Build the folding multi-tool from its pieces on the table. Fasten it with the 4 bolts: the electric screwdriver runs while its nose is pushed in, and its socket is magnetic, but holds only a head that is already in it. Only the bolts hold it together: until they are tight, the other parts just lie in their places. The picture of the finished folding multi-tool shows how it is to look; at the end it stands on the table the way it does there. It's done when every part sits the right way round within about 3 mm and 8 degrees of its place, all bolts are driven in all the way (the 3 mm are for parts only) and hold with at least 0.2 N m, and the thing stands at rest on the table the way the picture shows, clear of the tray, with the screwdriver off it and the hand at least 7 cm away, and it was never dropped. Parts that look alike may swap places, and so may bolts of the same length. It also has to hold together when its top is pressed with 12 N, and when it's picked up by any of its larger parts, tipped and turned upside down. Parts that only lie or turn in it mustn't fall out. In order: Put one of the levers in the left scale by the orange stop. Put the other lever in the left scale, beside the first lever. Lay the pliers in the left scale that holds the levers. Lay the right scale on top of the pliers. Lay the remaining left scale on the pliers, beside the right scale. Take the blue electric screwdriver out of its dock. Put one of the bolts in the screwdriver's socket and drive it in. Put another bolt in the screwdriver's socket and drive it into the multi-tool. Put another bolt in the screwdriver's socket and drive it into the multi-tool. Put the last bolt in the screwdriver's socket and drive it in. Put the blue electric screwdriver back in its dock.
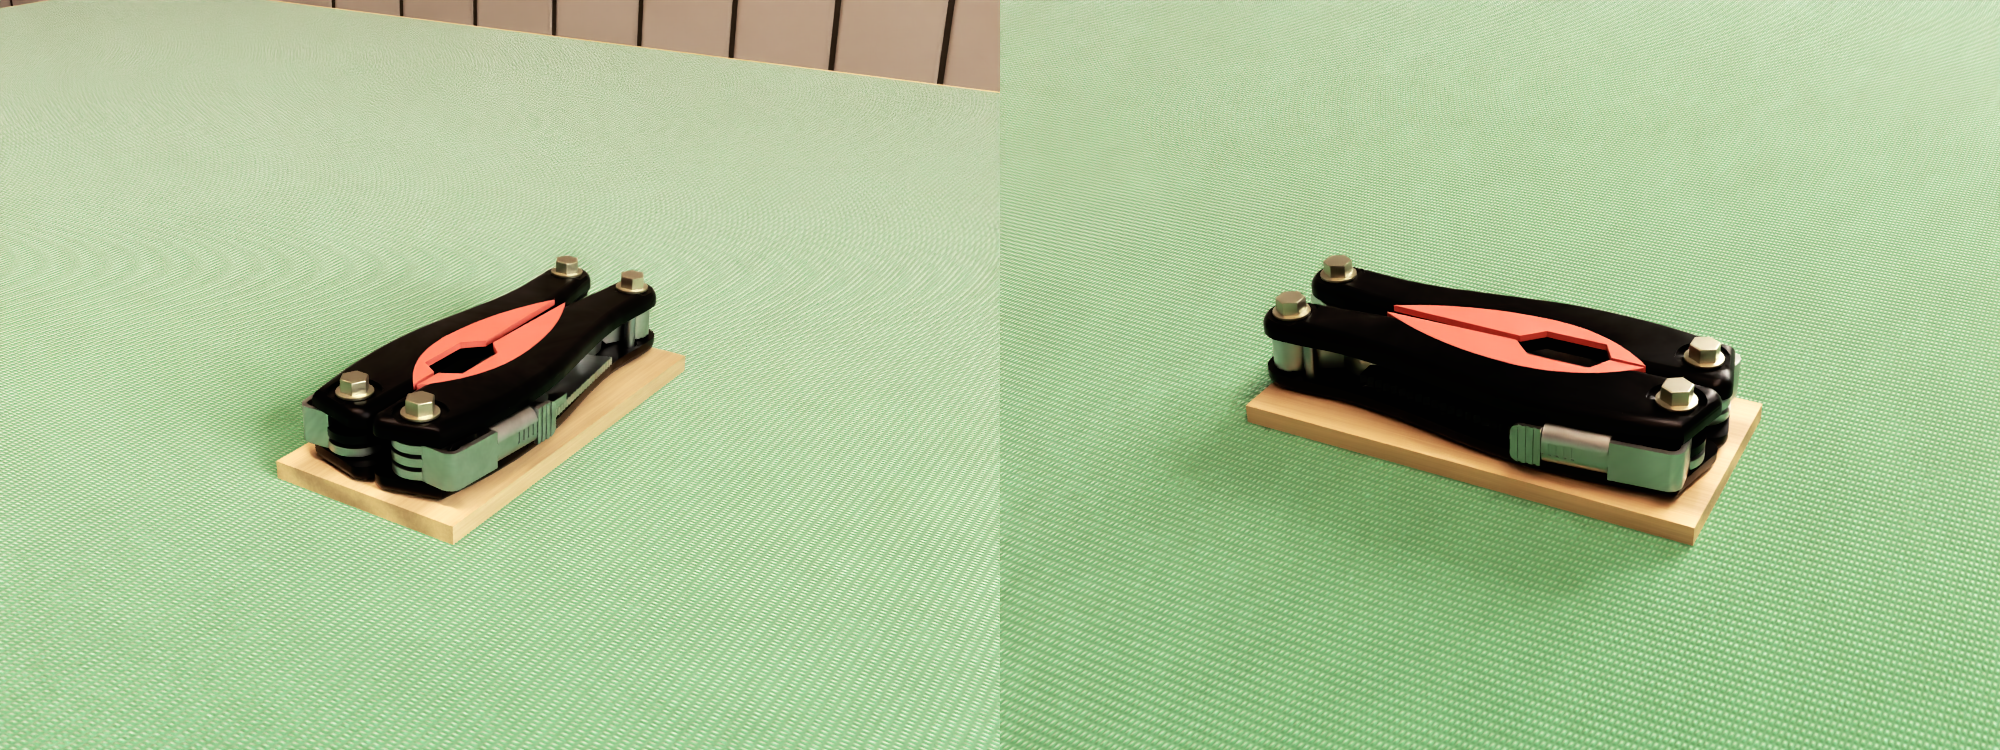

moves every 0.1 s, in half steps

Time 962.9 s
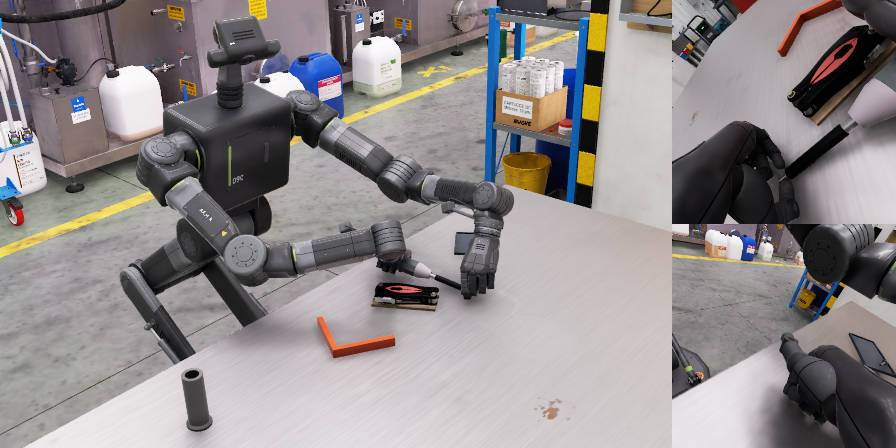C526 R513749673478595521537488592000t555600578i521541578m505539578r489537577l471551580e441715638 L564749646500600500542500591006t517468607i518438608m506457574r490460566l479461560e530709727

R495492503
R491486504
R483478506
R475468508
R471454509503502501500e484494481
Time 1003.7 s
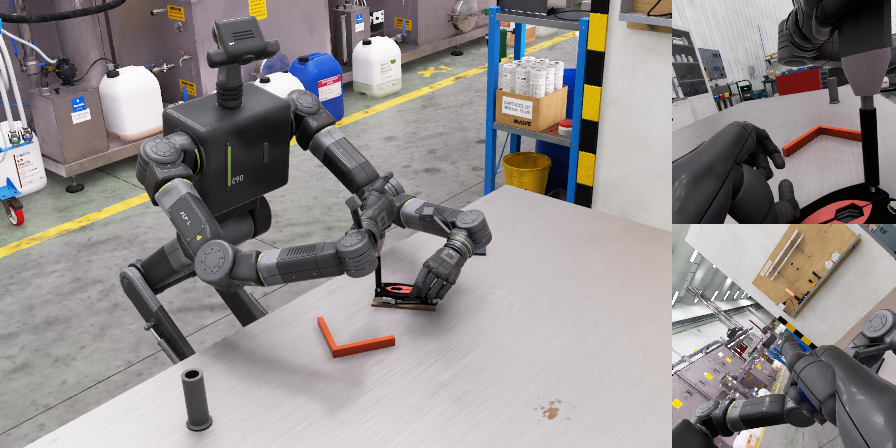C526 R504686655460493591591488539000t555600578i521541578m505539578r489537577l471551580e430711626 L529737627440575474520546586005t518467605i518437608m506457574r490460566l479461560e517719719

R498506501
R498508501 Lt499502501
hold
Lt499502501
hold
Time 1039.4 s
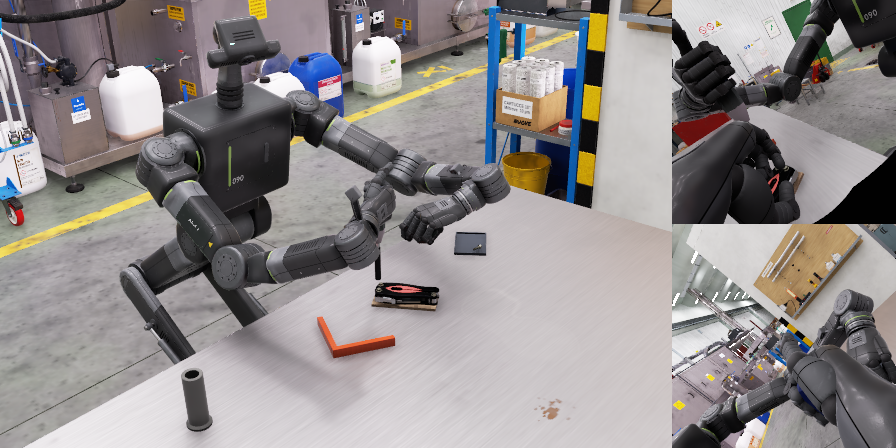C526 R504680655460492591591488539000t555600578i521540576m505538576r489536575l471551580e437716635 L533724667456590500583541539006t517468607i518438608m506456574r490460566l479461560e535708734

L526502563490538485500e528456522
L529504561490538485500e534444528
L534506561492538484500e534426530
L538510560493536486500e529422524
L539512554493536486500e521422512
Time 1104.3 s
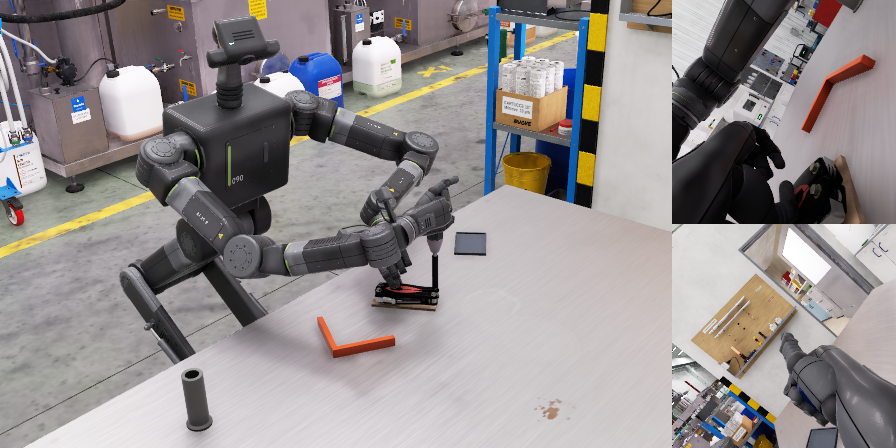C526 R542688656510495599599488489000t555600578i521540576m505538576r489536575l471551580e443713638 L522737637534578448521548585006t518468606i518438608m507457574r490460566l479461559e543704755

hold
R497506499
R498506501 Lt501501500
R498506501
Lt501501500
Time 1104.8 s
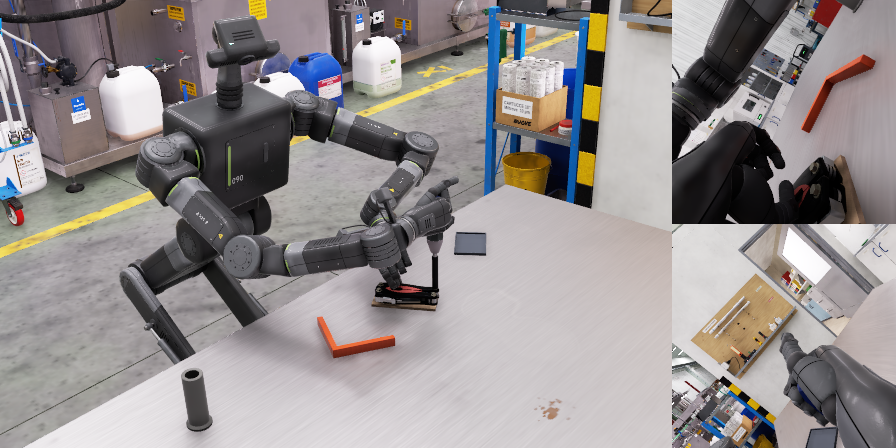C526 R542688656510495599599488489000t555600578i521540576m505538576r489536575l471551580e443713638 L522737637534578448521548585006t518468606i518438608m507457574r490460566l479461559e543704755

R497506499
Lt501501500
R497506499
Lt501501500
R498506501
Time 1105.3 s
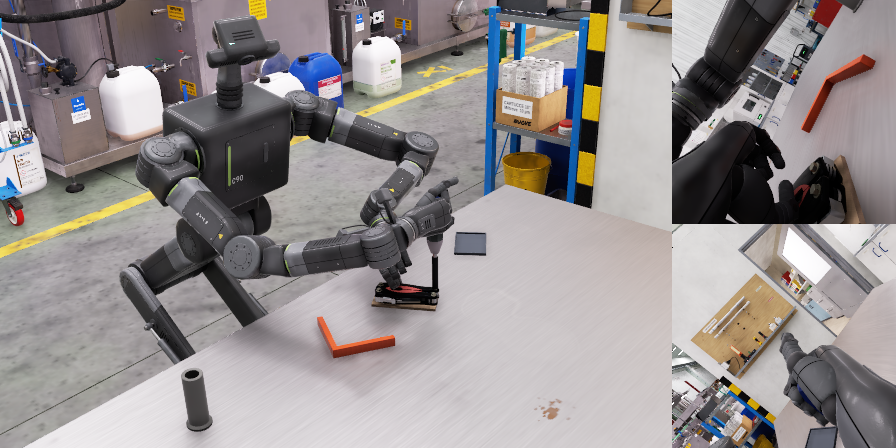C526 R542688656510495599599488489000t555600578i521540576m505538576r489536575l471551580e443713638 L522737637534578448521548585006t518468605i518438608m507457574r490460566l479461559e543704755

Lt501501500
R500506500
R499506498502502499500m500501497r500501497
hold
R497506499
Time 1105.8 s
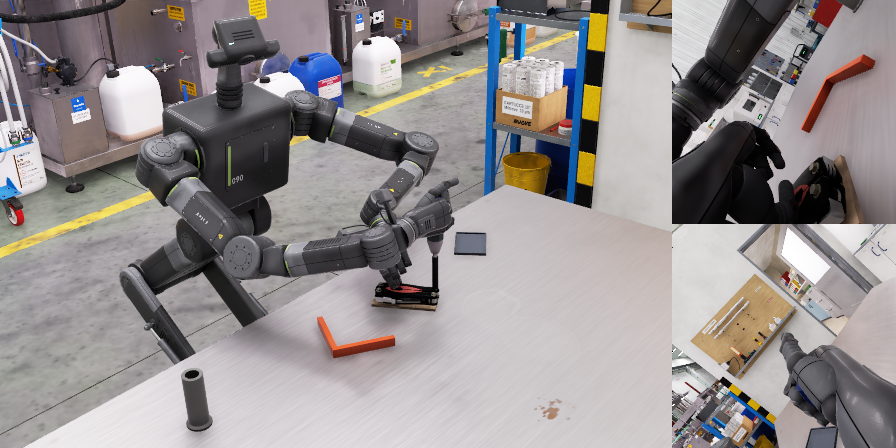C526 R542689657511494599599489489000t555600578i521540576m505538575r489536574l471551580e443714639 L522737637534578448521548585006t518468605i518438608m507457574r490460566l479461559e543704755

hold
R497508499
hold
hold
hold
Lt500502500
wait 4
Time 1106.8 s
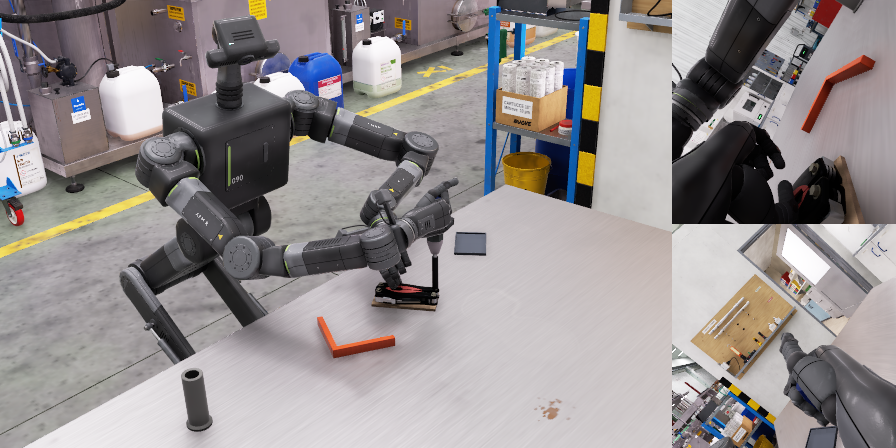C526 R542689656511495599599489489000t555600578i521540576m505538575r489536574l471551580e443714639 L521737637534578448521548585006t517468604i518438608m507457574r490460566l479461559e543704755

hold
R499508498 Lt501502501
hold
Lt501503501
R497506499
hold
hold
Lt501503501
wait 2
R499508498 Lt501504501
hold
L498502501
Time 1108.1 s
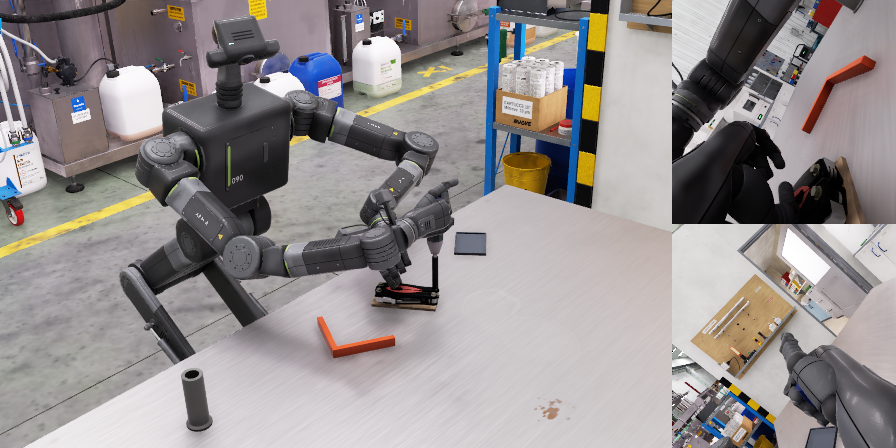C526 R542689656511495599599489489000t555600578i521540576m505538575r489536574l471551580e443714639 L521737637534578448521548585008t517470605i518438608m507457574r490460566l479461559e543704755

Lt501505502
Re555526600 Lt501505502
Lt501506502
Lt501506502
Lt501504501
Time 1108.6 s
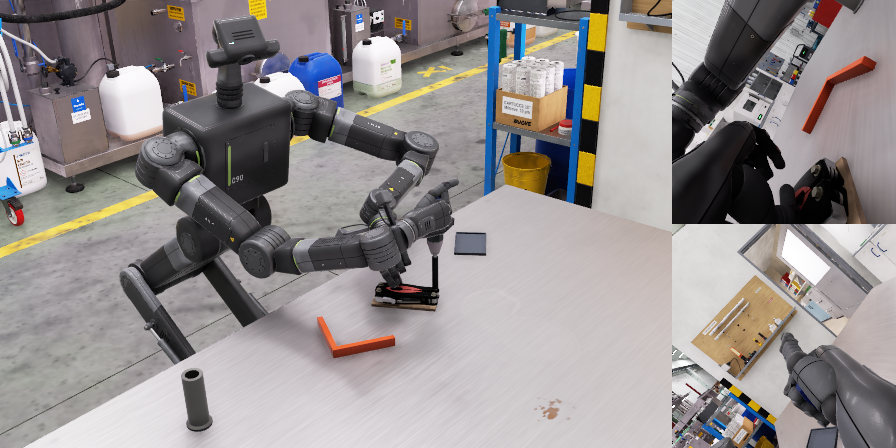C526 R542689657511494599599489489000t555600578i521540576m505537574r489535573l471550580e450717651 L521736637534578448521548585011t517473606i518438608m507457574r490460566l479461559e543704755

Lt501503500
Rm500501497r500501498 Lt501503500
hold
Lt502504501
hold
hold
Lt502504501
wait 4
Lt503504501
hold
hold
R499504498
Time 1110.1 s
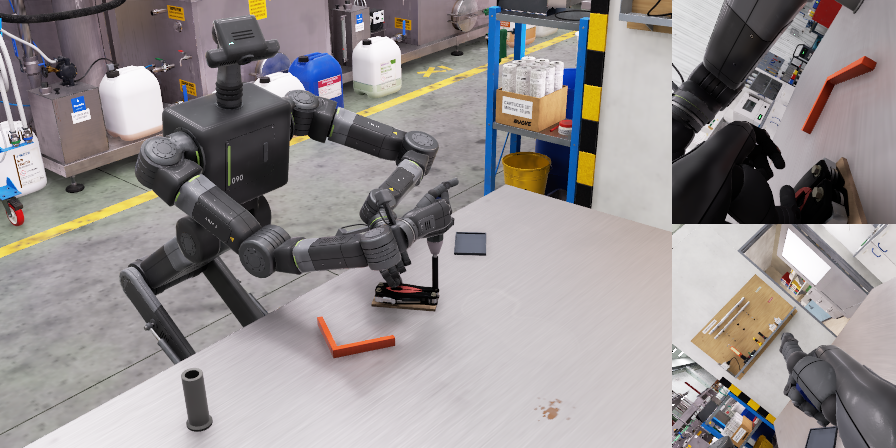C526 R542689656511495599599488489000t555600578i521540576m505537574r489535573l471551580e450717651 L521736637534578448521548585011t517473606i518438608m507457574r490460566l479461559e543704755

R498500496e495498494
R499496498
R497494499e493498490
R498490501
R497486499e494496487
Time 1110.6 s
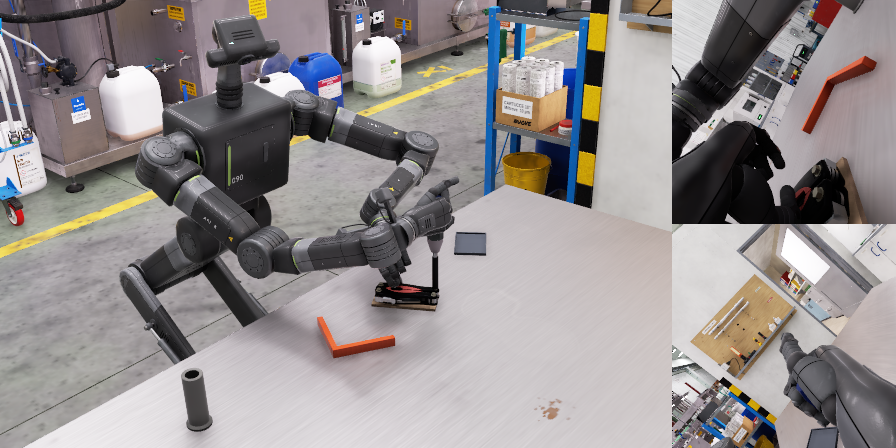C526 R543688656511494599599489489000t555600578i521540576m505537574r489535573l471551580e449716649 L521736637534578448521548585012t517474606i518438608m507457574r490460566l479461559e543704755

R497480499
R496474500e495490485
R495472503
R496480502e495488485 Lt503504501
R498480501 L499500503
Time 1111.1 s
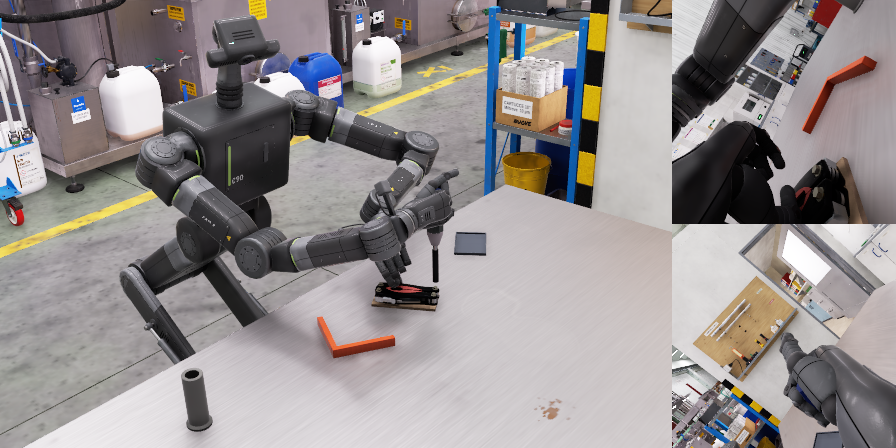C526 R542683656511494599599489489000t555600578i521540576m505537574r489535573l471551580e448715646 L521736637535578448521548585012t518474606i518438608m507457574r490460566l479461559e543704755

R500480500e498486486 L499490503
R498484501 L499478503t503504500
L497468504e506478499
L496466502t498494500
L495472503t497492500
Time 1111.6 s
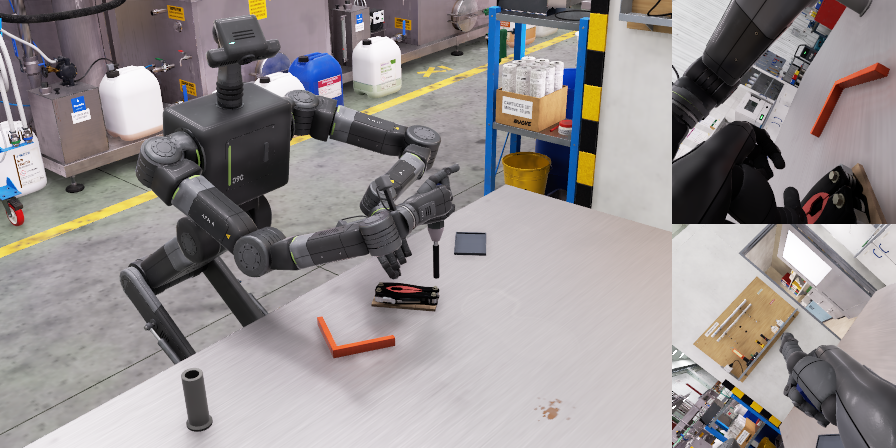C526 R543681656511494599599489489000t555600578i521540576m505537574r489535573l471551580e448713645 L521731638534578448521548585013t520475606i518438608m507457574r490460566l479461559e544700755

L496484500t497492500
L498490501t499496501
Lt500497500
hold
hold
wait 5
